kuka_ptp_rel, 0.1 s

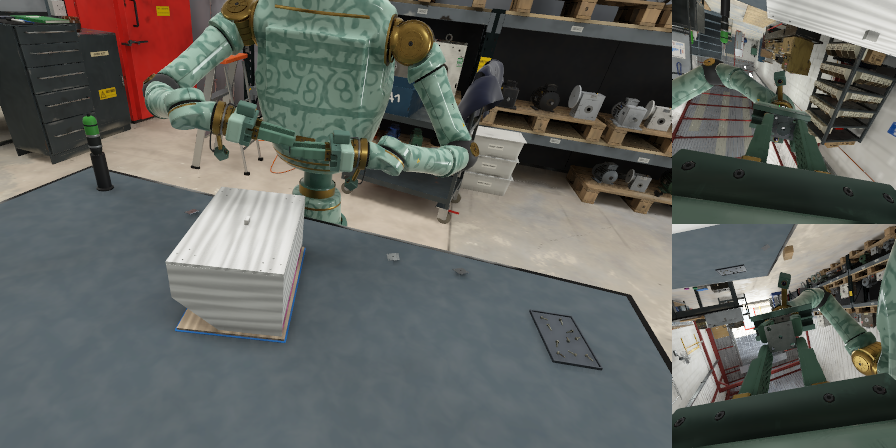R joints 55 25 -60 91 145 -72 128, 405 54 319, -35 92 -20, -93 -36 -1, 31. L joints 8 39 -24 121 118 -40 -57, 398 71 294, 34 -94 0, 94 34 0, 27. Torso joints 384. Base. Camera 1128 355 574, -84 -20 -51, -29 95 10

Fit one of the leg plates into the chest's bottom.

R: GRIP(24.6)
L: PTP_REL {A1 -0.05, A2 -0.15, A3 0.06, A4 -0.07, A5 0.09, A6 -0.10, A7 -0.33}
L: GRIP(12.8)
